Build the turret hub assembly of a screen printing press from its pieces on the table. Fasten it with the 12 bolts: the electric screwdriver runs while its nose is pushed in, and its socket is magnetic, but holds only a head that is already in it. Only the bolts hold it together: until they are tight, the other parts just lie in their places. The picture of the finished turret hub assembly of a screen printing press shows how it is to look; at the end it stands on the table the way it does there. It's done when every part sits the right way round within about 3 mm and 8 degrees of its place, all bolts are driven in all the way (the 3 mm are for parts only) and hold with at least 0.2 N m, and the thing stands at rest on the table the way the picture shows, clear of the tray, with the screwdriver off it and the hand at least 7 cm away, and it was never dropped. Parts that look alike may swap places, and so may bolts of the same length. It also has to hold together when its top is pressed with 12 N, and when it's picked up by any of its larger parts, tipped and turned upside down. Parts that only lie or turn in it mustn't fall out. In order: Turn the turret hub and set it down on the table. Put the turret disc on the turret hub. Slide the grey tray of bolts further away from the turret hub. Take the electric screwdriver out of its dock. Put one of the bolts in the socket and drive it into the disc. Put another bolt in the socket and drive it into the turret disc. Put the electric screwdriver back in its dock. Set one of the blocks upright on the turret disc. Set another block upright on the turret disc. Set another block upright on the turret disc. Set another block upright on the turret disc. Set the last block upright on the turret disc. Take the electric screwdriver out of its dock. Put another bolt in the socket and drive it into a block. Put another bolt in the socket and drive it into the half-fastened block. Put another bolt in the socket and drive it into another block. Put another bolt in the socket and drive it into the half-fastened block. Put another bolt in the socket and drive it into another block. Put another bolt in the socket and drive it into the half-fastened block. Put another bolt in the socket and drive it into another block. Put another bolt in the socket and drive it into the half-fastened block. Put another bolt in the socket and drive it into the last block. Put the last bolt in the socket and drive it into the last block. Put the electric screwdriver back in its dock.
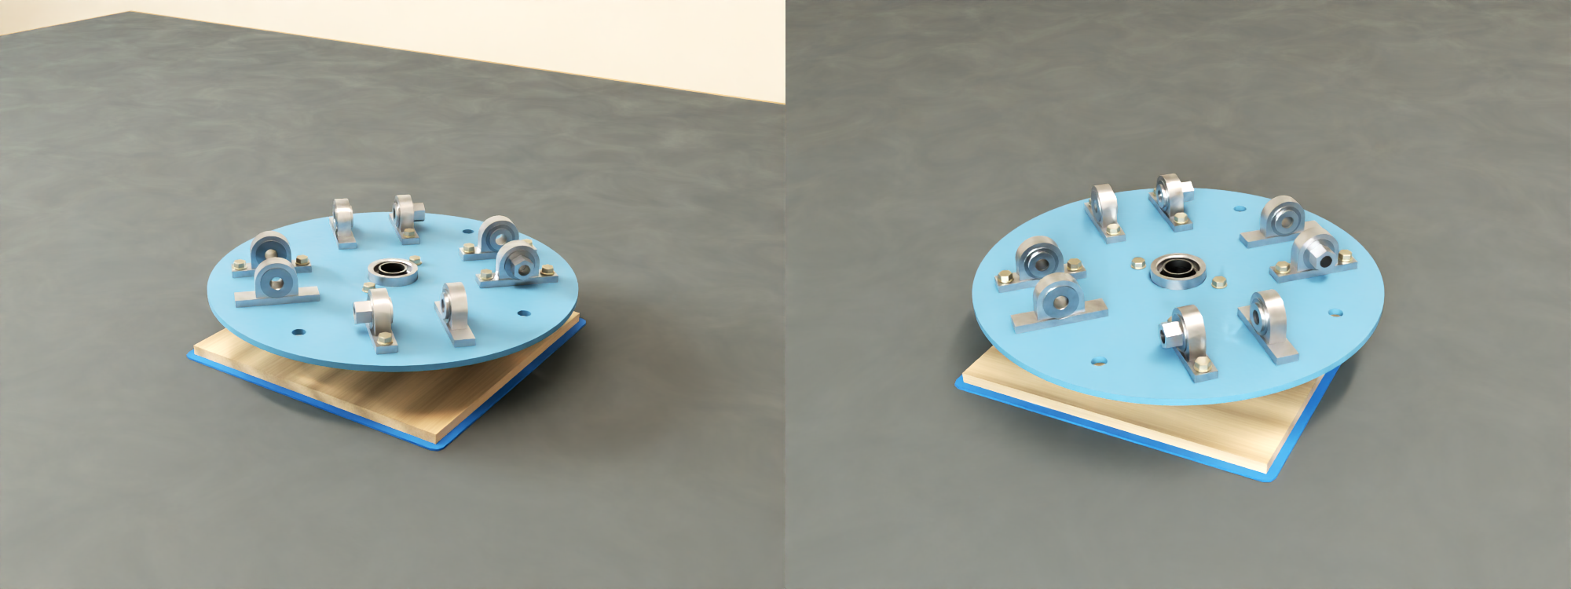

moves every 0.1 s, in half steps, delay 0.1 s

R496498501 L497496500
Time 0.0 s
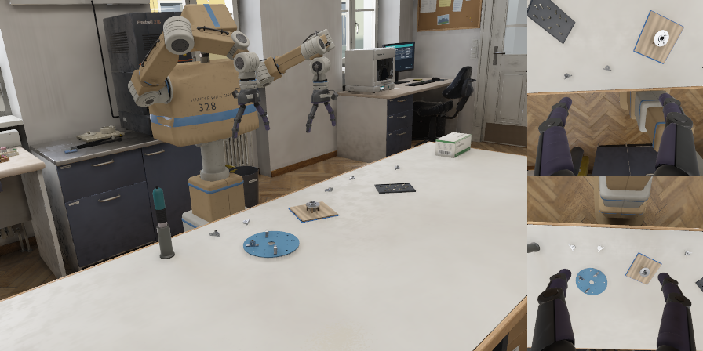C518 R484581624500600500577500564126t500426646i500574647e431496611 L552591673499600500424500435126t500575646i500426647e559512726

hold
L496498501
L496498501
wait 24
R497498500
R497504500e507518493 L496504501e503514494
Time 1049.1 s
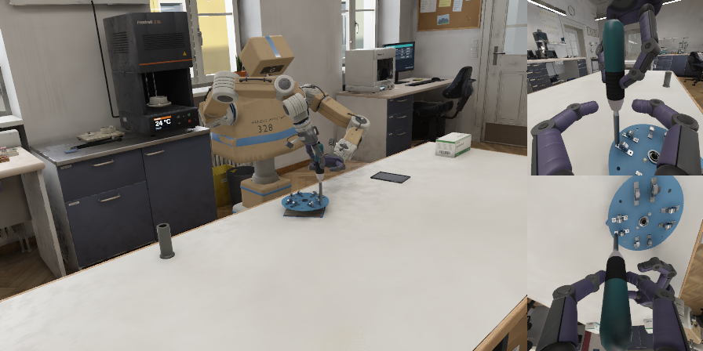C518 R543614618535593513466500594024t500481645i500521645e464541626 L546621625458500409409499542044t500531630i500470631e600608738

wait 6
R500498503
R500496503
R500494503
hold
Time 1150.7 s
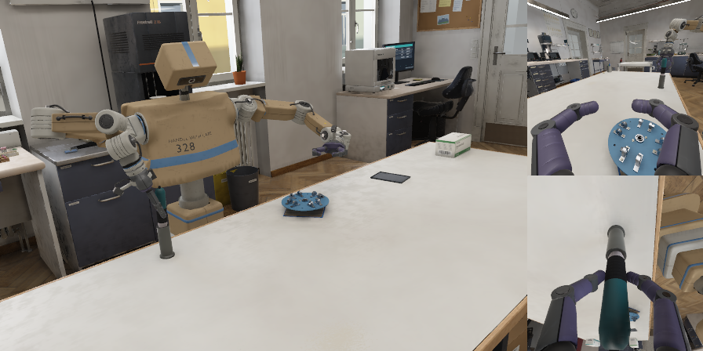C518 R414625553531594516458499591029t500478646i500523646e339552558 L551612643459500409409499541044t500530630i500470631e537588746

Rt500484500i500516500
Rt500489500i500510500
hold
hold
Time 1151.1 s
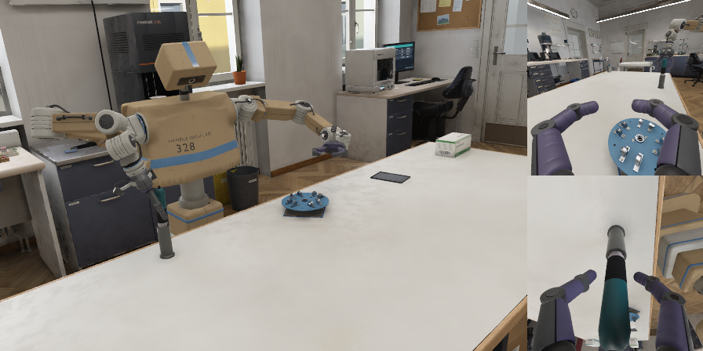C518 R414625553531594516458499591056t500464646i500536647e339552558 L551612643459500409409499541044t500530630i500470631e537588746

hold
Ri500500501
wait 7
R489498497
R472498490
R458494484
R450490481
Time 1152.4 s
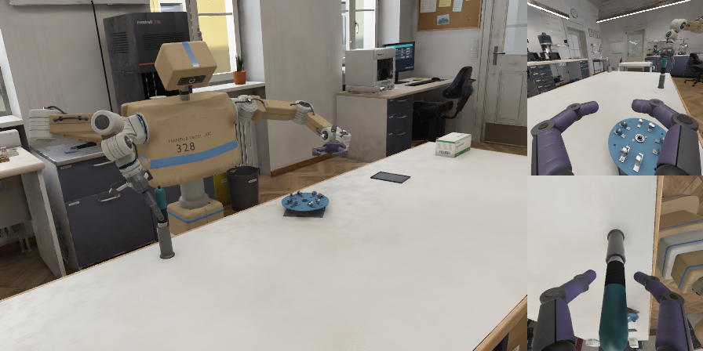C518 R410625552531594516458499591056t500464646i500536647e337553559 L551612643459500409409499541044t500530630i500470631e537588746

R448484480
R451478480500500500500
R458478481
R465482486
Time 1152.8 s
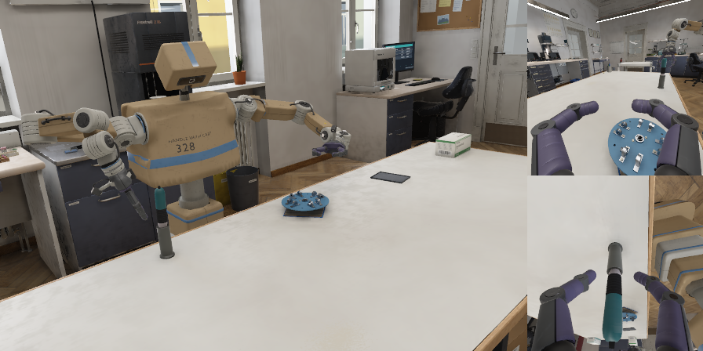C518 R400622547532593516458499591056t500464646i500536647e330556562 L551612643459500409409499541044t500530630i500470631e537588746

R472486490
R480490494
R487492495
hold
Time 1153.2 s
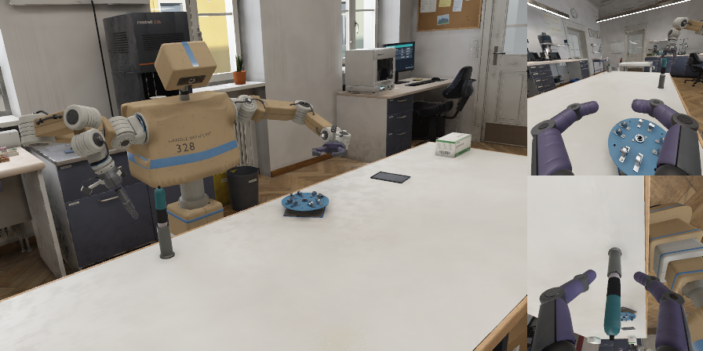C518 R395619545532593516458499591056t500464646i500536647e327557563 L551612643459500409409499541044t500530630i500470631e537588746

hold
hold
hold
hold
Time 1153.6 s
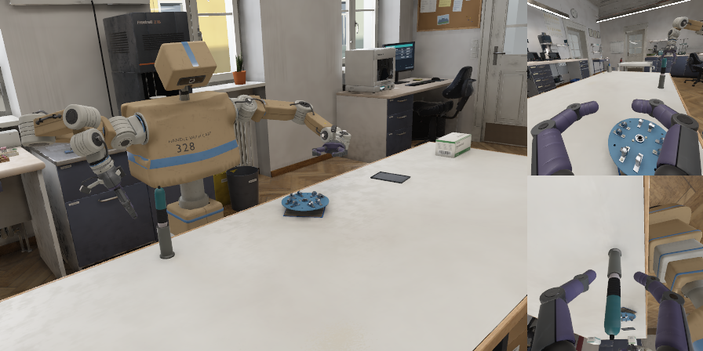C518 R395619545532593516458499591056t500464646i500536647e327557563 L551612643459500409409499541044t500530630i500470631e537588746

hold
hold
hold
hold
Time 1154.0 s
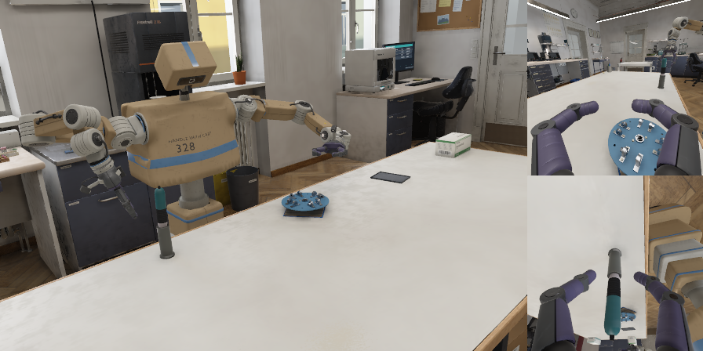C518 R395619545532594516458499591056t500464646i500536647e327557563 L551612643459500409409499541044t500530630i500470631e537588746

done
